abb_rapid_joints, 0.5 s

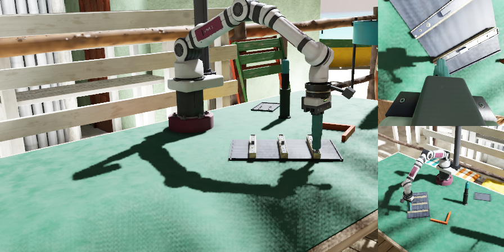R joints -4 60 63 -17 66 158, 527 40 41, 1 0 -100, -14 99 0, 0. Camera 1165 -850 396, -78 56 -26, 60 80 -5
MoveAbsJ [-4.3,60.3,63.1,-17.4,65.7,158.1], vmax, fine, tool0;
g_MoveTo 0.0;

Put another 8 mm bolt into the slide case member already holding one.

MoveAbsJ [-5.3,57.3,63.7,-18.4,68.6,152.5], vmax, fine, tool0;
g_MoveTo 15.0;
